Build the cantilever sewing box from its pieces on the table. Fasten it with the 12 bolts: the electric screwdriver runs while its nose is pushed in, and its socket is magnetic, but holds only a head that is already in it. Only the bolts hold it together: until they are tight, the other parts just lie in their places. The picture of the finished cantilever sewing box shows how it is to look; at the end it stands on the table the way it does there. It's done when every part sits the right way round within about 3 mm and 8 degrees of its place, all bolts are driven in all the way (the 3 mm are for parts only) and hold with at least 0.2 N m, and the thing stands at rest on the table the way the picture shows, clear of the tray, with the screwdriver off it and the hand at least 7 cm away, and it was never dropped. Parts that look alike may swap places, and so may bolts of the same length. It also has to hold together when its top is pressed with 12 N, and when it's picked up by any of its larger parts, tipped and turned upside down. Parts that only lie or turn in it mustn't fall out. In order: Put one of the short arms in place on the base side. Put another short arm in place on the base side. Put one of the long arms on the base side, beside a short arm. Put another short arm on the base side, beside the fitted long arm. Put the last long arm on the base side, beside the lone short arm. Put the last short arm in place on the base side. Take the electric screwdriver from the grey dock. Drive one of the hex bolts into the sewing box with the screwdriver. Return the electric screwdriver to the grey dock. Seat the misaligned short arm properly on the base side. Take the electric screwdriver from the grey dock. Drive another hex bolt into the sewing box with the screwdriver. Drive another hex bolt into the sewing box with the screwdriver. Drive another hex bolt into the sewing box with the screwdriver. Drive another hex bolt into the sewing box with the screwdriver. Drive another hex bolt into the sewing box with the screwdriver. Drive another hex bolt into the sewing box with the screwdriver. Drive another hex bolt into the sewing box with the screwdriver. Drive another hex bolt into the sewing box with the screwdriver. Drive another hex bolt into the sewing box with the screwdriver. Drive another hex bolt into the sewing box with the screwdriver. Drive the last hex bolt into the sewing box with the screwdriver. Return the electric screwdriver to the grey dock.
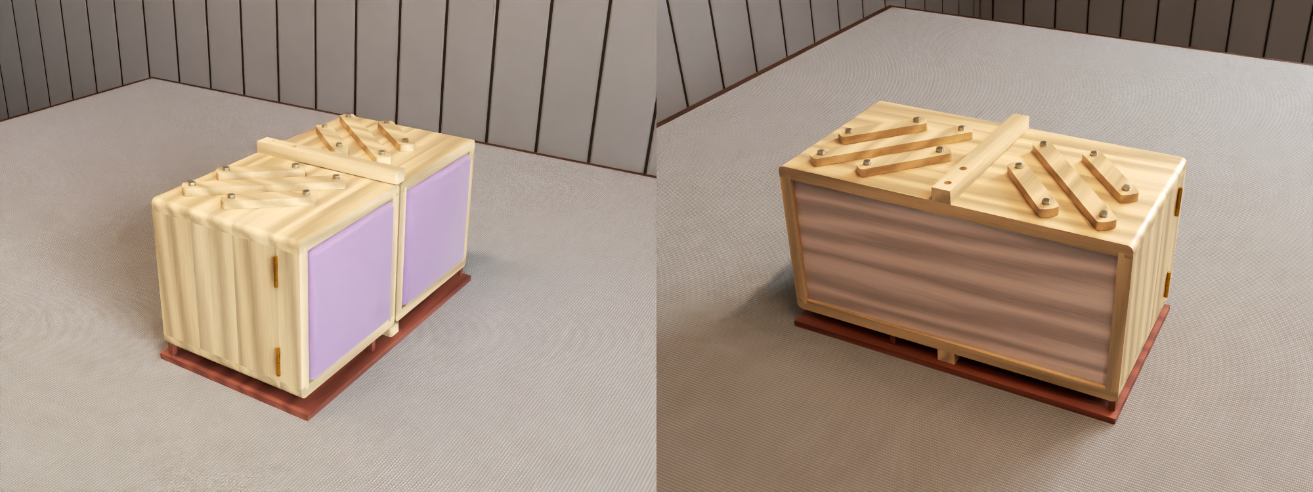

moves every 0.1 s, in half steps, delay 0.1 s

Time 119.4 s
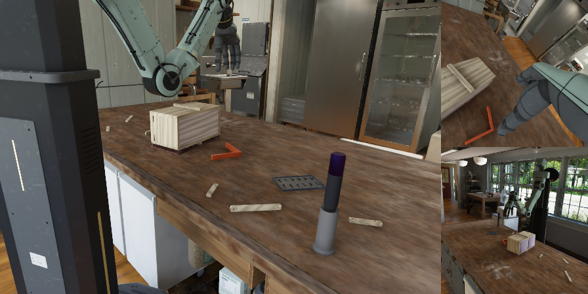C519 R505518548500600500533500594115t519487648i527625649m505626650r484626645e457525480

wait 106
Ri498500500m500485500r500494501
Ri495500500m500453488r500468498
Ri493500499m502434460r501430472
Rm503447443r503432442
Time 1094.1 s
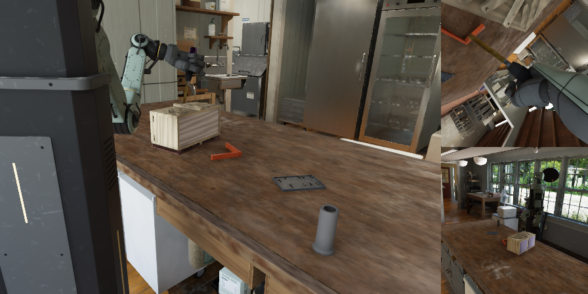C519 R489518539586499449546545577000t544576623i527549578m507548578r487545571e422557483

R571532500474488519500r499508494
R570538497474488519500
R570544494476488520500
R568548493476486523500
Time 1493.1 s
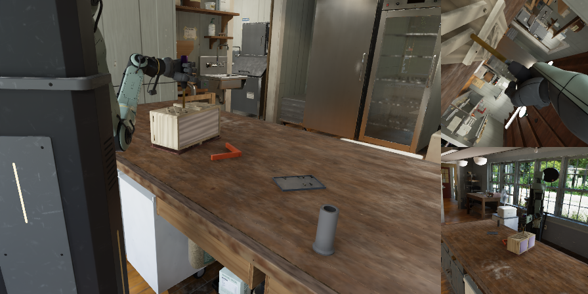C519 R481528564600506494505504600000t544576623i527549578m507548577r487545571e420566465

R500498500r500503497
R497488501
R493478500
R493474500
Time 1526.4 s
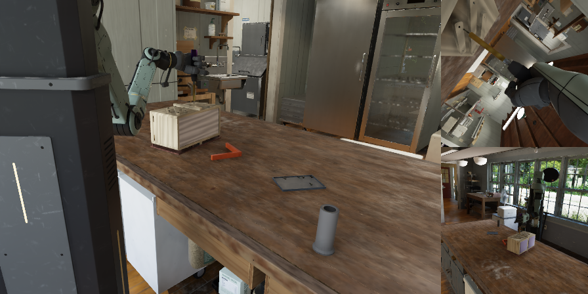C519 R491521579600504494506505600000t544576623i527550577m507548577r487545571e424558479

hold
R501500498
R499504497m500505495
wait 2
Rm500505496
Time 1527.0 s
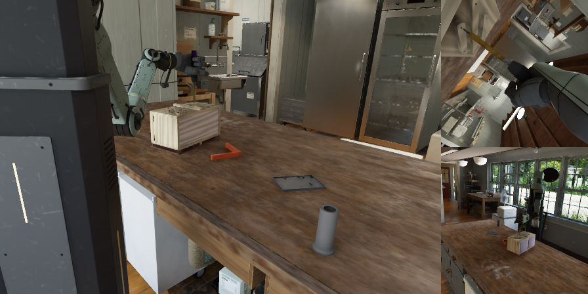C519 R491522579600504494505505600000t544576623i527549577m507548577r487545570e424558479

Rr500502498
hold
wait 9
R501498498
hold
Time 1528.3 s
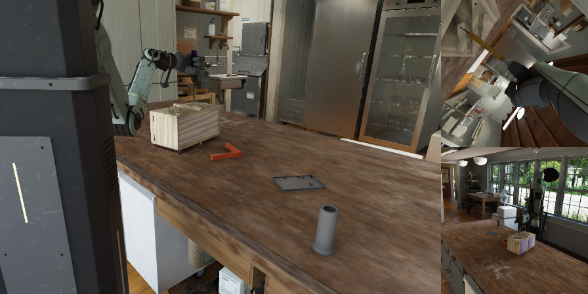C519 R491522579600504494506505600000t544576623i527550577m507548577r487545571e424558479

hold
R500500500
hold
hold
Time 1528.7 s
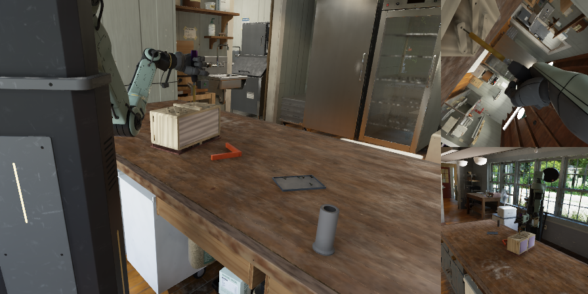C519 R491522579600504494506505600000t544576623i527550577m507548577r487545571e424558479

hold
R501498498
Rm500505497
R500498500
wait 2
R500502500
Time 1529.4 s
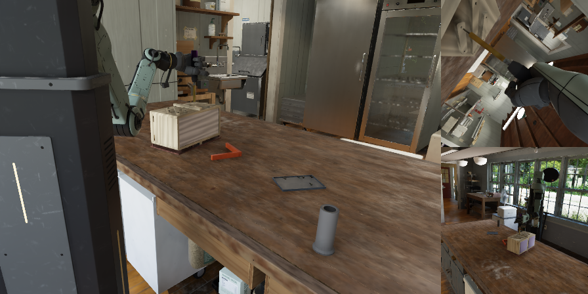C519 R491522579600504494506505600000t544576623i527550577m507549578r487545571e425558479

R500508500e500510500
R499510497
hold
R500504500m500505496
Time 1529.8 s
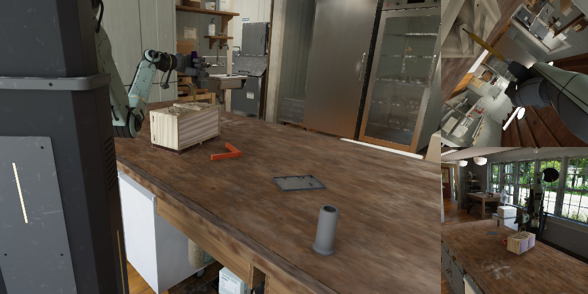C519 R491523579600504494506505600000t544576623i527550577m507549578r487545571e425559479

hold
R500498500500500500500
hold
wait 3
Rm499505496
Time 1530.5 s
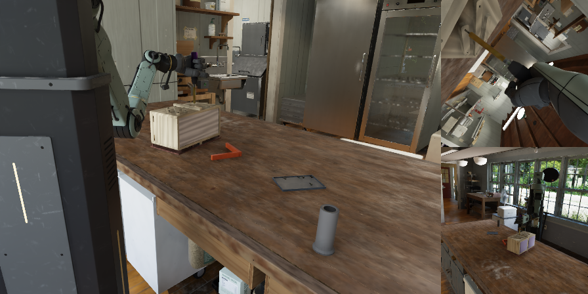C519 R491524579600504494505505600000t544576623i527550577m507549577r487545571e424560478

hold
hold
hold
hold
hold
hold
Rm500505496
hold
hold
hold
Rm501505495
hold
R500500500
hold
hold
hold
Rm499505496
hold
hold
hold
hold
hold
Rm500505496
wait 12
Rr499501498
hold
hold
hold
hold
Rr500502498
hold
Rr501502498
Rm501505496
hold
hold
Rm500505496
hold
hold
hold
Rm499505496r499501497
hold
hold
hold
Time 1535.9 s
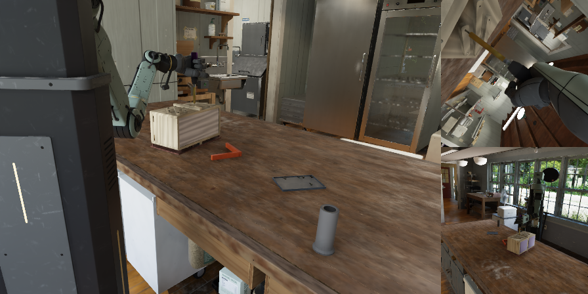C519 R491524579600504494505505600000t544576623i527550577m507548577r487545571e425560478

hold
hold
Rr500502498
hold
hold
hold
Rm500505496
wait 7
Rr501502498
hold
hold
hold
hold
Rr499502497
hold
R499500497
R498500499500500500500
R500502500
R500504500m501505496
R501506498
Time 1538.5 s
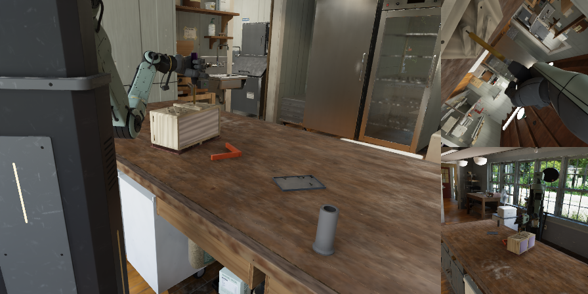C519 R491525579600503494506505600000t544576623i527550577m507548577r487545571e424560478

R501506498
R504508498
R504510500m500505496r500502498
R504510500
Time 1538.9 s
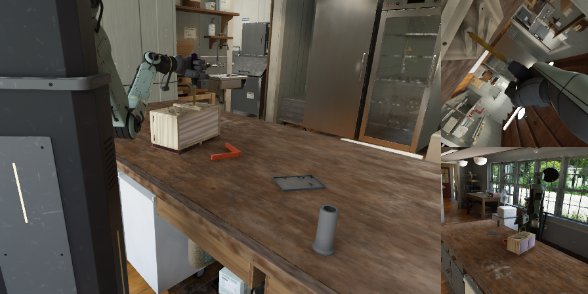C519 R491525578600504494505505600000t544576623i527550577m508548577r487545571e425560478

R503510499
Rm499505496
R500510500
hold
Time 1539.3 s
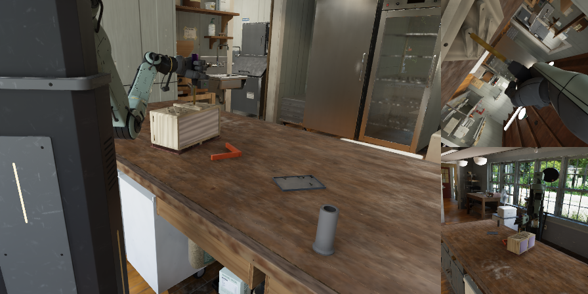C519 R491526578600505494505504600000t544576623i527550577m507548577r487545571e425560478

R502510501
R503510499
hold
hold
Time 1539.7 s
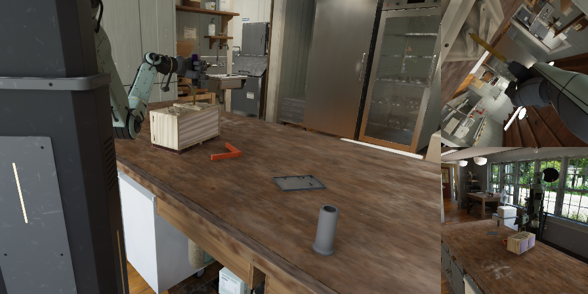C519 R492526578600505494505504600000t544576623i527550577m507548577r487545571e425560477

hold
hold
R500510500
hold
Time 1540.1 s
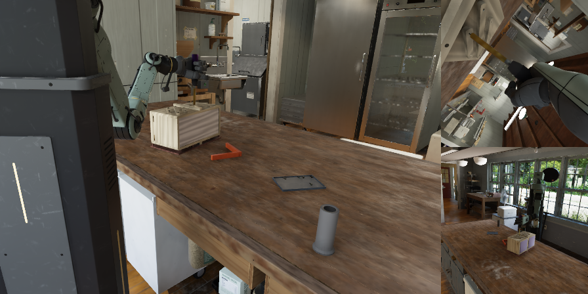C519 R492526578600505494505504600000t544576623i527550577m507548577r487545571e425560477

Rm501505496
hold
hold
hold
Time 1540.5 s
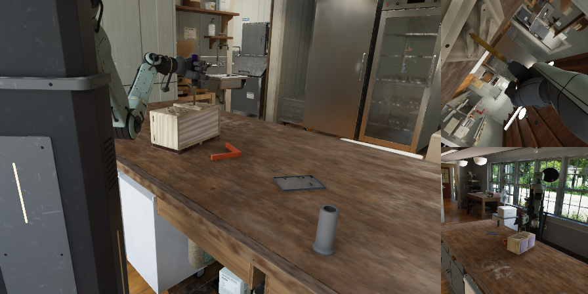C519 R491527578600505494505504600000t544576623i527550577m507548577r487545571e425560477

hold
R501510503m500505496
hold
hold
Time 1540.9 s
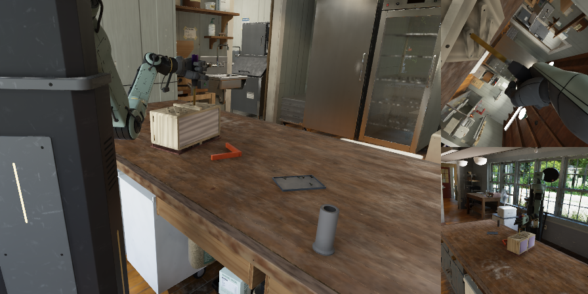C519 R491527578600505494505504600000t544576623i527550577m507548577r487545571e425560477

hold
Rm499505496r500501497
hold
R502510501
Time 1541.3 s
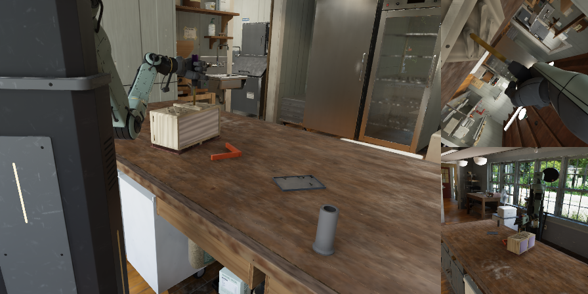C519 R491527579600505495505505600000t544576623i527550577m507548577r487545571e425560477

hold
hold
hold
Rm500505496
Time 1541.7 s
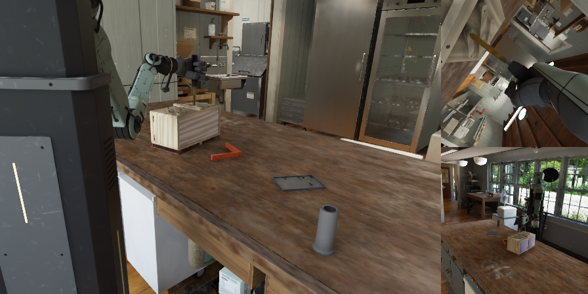C519 R491527579600505495505505600000t544576623i527550577m507548577r487545571e425560477

R503510499
Rr500502498
hold
hold
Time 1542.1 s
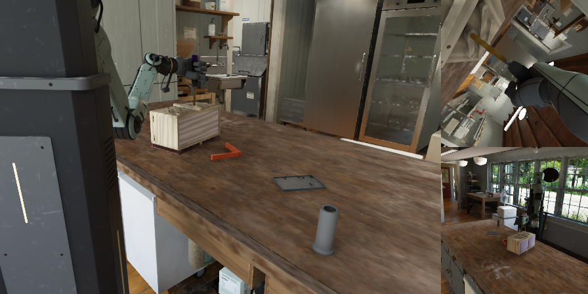C519 R492527578600505495505505600000t544576623i527550577m507548577r487545571e425560477

Rm501505496
R503510499
hold
hold
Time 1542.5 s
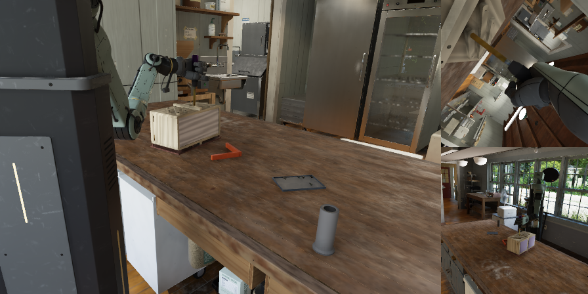C519 R492527578600505495505504600000t544576623i527550577m507548577r487545571e425560477

hold
hold
R503510499m500505496
hold
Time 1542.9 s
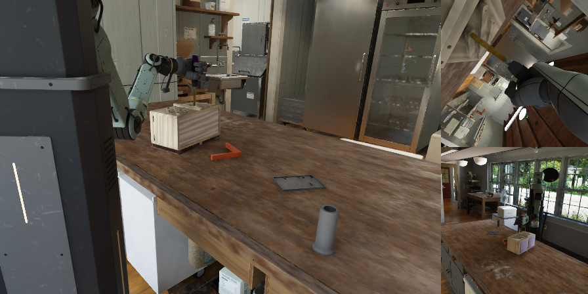C519 R492527578600505495505504600000t544576623i527550577m507548577r487545571e425560477

hold
hold
Rm499504496
hold
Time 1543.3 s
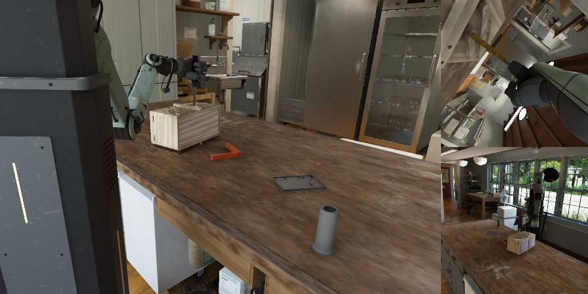C519 R492527578600506495505504600000t544576623i527550578m507549578r487545571e425561477

hold
hold
hold
hold
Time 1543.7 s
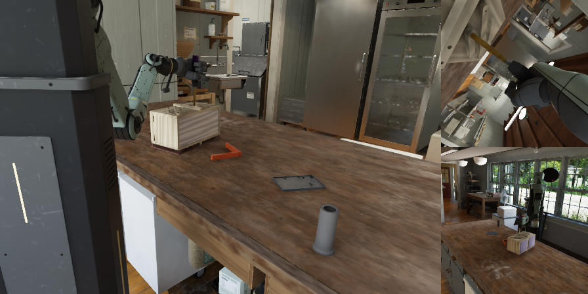C519 R492527578600506494505504600000t544576623i527550578m507548577r487545571e425560477

hold
hold
Rm500505496r500501497
hold
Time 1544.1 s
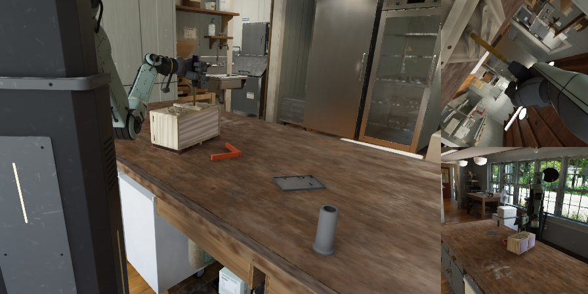C519 R492527578600506494505504600000t544576623i527550578m507548577r487545571e425560477

hold
hold
Rm501505496
hold
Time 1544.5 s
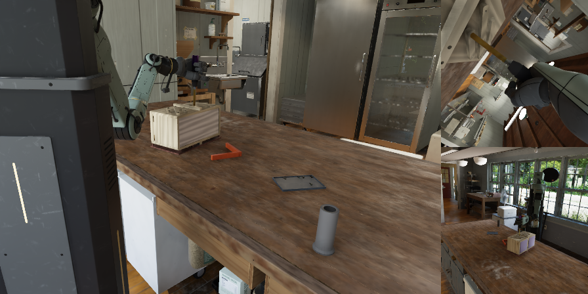C519 R492527578600506494505504600000t544576623i527550577m507548577r487545571e425560477

hold
hold
hold
Rr499502497
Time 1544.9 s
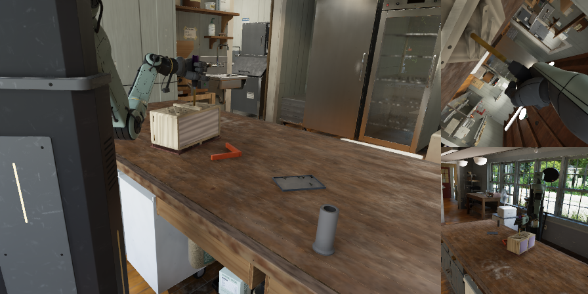C519 R492527578600506494505504600000t544576623i527550577m507548577r487545571e425560477

hold
Rm499505495
hold
Rr500502497
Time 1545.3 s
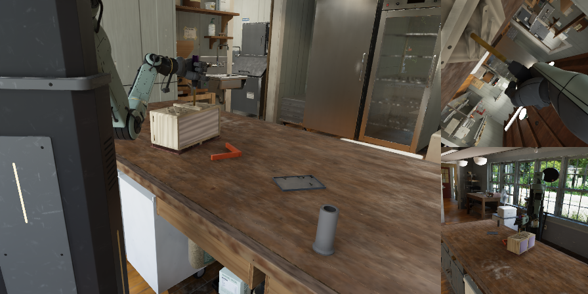C519 R492527578600506494505504600000t544576623i527550577m507548577r486545571e425560477

hold
Rm500505496
hold
hold
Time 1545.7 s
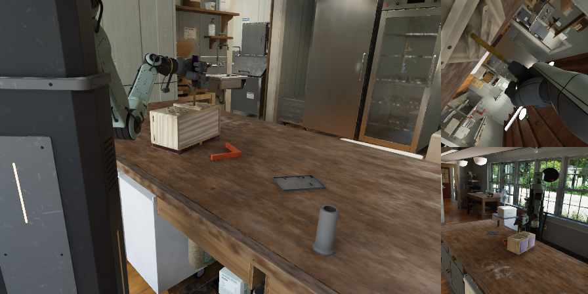C519 R492527578600506494505504600000t544576623i527550577m507548577r486545571e425560477

hold
hold
Rr501502497
hold
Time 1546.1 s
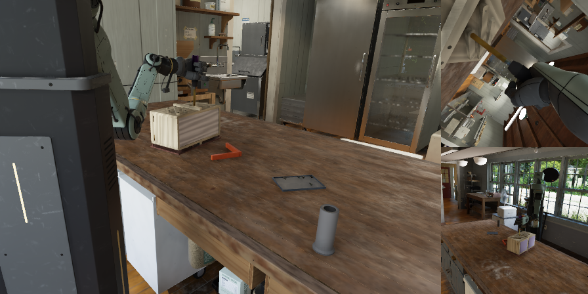C519 R492527578600506494505504600000t544576623i527550577m507548577r486545571e425560477

hold
hold
Rr500502498
hold
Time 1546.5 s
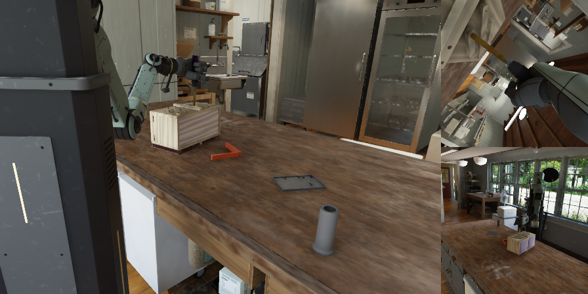C519 R492527578600506494505504600000t544576623i527550577m507548577r487545571e425560477

hold
hold
Rm501505496r499502497
hold
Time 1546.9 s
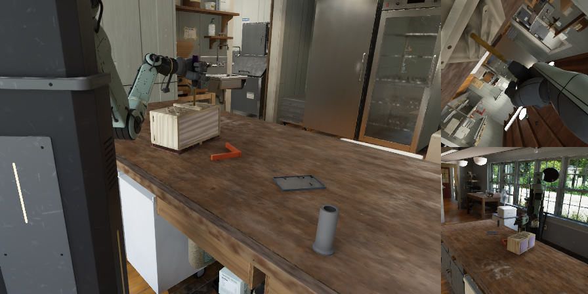C519 R492527578600506494505504600000t544576623i527550577m507548577r487545571e425560477

hold
Rm500505496
hold
hold
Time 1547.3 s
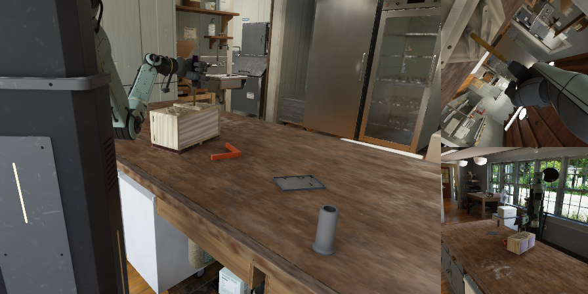C519 R492527578600506494505504600000t544576623i527550577m507548577r486545571e425560477

hold
hold
hold
R502508501i501507492
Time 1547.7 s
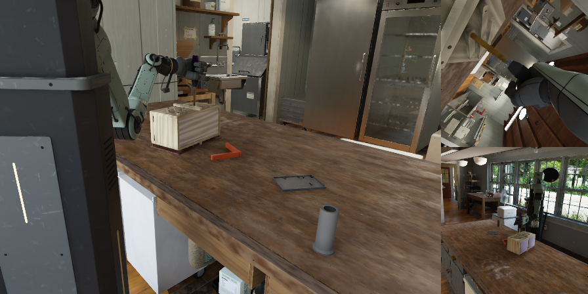C519 R492527578600506494505504600000t544576623i527550577m507548577r486545571e425560477

R502502501
R502494501m499505496
R497484501r500502498
R494474501
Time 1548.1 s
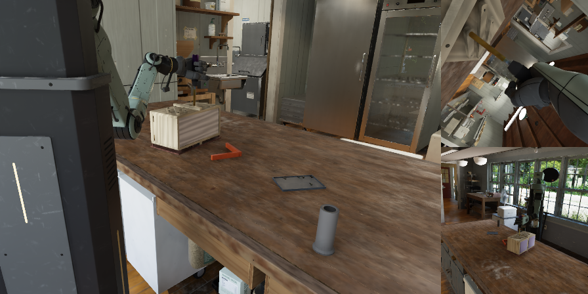C519 R492527579600505494505505600000t544576623i527549577m507548577r486545571e425560477

R496476500
hold
hold
R500500500500500500500
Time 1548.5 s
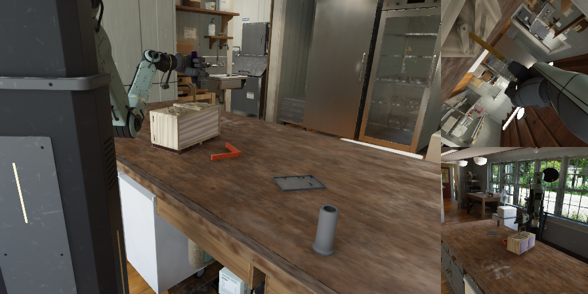C519 R491523579600503494506505600000t544576623i527549577m507548577r487545571e425559479

Rm500505496r501502497
hold
hold
hold
hold
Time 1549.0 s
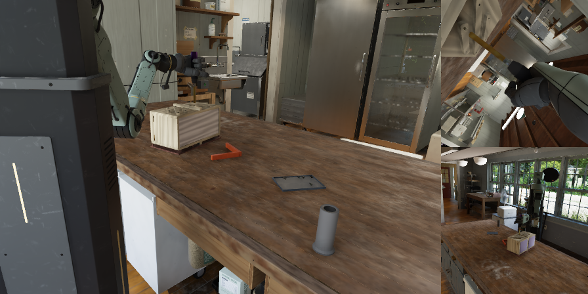C519 R491523579600503494506505600000t544576623i527549577m507548577r487545571e424560478

Rr499502498
hold
hold
hold
hold
Ri500507493
Rm501505496
hold
Ri501507493
hold
hold
Rm500505495
hold
hold
Rm499505496
hold
hold
hold
Rr500502497
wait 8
Rm500505496
hold
R502496497501500503500
R519482481500506507500
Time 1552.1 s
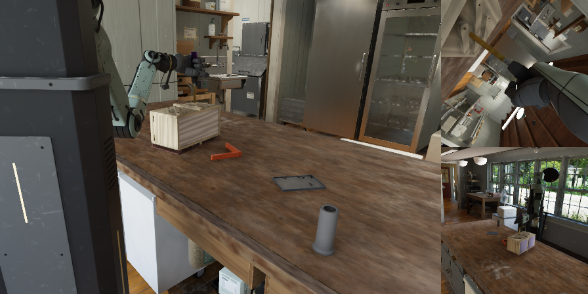C519 R491523579600503494505505600000t544576623i527550577m507548577r487545571e424560478

R539468463500510512500
R557468446502516515500
R566478435503520518500
R569492430502520520500
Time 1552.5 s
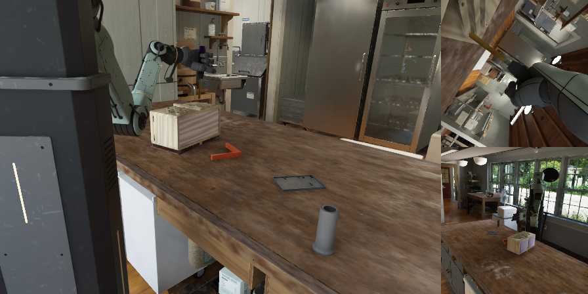C519 R501518569598511485514505599000t544576623i527550577m507548577r487545571e428558480

R566504428502522520500
R562514428503524518500
R560518427504524519500
R561522425504522519500
